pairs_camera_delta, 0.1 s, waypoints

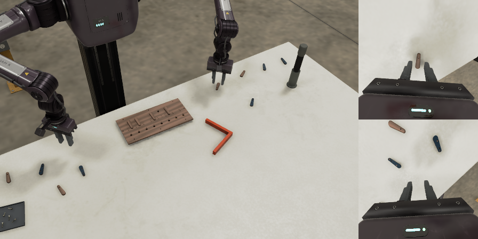R -432 82 1358, 1 68 74, -94 -24 23, 32. L 183 -180 1678, 0 68 73, -96 -20 17, 32. Base. Camera 1148, 0 -68 -74

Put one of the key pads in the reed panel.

R: position x=+0 y=+0 z=+0 rotation rx=+0.0 ry=-0.2 rz=-0.1 | L: position x=+0 y=+7 z=+9 rotation rx=+0.0 ry=+0.4 rz=+0.3
